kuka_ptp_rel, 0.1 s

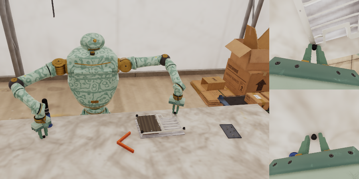R joints 85 63 -85 105 -131 97 -33, 496 -334 18, 0 0 -100, 72 -69 0, 28. L joints 26 99 -33 94 -105 82 -55, 393 587 60, -1 0 -100, -50 -86 0, 15. Torso joints 212. Base. Camera 1696 5 1013, -85 17 -49, 18 98 4

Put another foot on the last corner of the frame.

R: PTP_REL {A1 0.05, A2 0.03, A3 -0.02, A4 0.04, A5 0.01, A6 0.10, A7 -0.06}
R: GRIP(0.0)
L: PTP_REL {A1 -0.09, A2 -0.25, A3 0.30, A4 -0.18, A5 -0.30, A6 0.31, A7 0.40}
L: GRIP(30.2)
